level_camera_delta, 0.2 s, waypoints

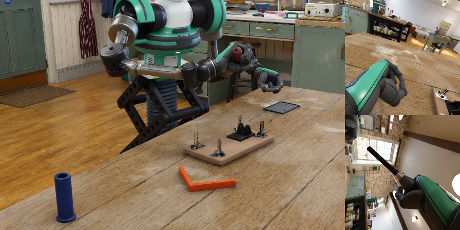R 264 298 1447, 97 15 -17, 23 -66 72, 0, tips 36 62 103, 20 36 70, 5 35 70, -9 30 67, -21 29 66. L 375 475 1729, -11 59 -80, -98 9 20, 0, tips 18 -41 106, 20 -52 107, 7 -44 67, -10 -42 60, -21 -41 54. Base. Camera 594, 0 31 95, 100 1 0

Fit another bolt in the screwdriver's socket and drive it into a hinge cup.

R481493482501500502500t499503499i501509487m499506483r499511483l499510478 L500500500t500498499i500501499m500500500r500500499l500500500 B500500500
